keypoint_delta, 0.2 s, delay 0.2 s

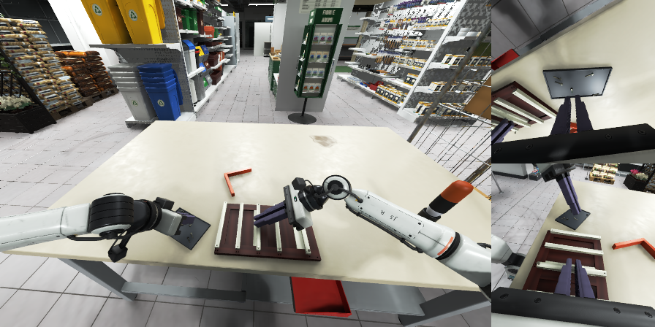R 43 481 310, -75 66 5, 6 0 100, 9. L -189 475 315, 22 83 51, -92 0 38, 11. Base. Head 4 38. Camera 519, 0 61 79, 100 0 0

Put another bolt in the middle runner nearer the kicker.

R500502500501502494502502503 L500507500500500500500500500 B500500500
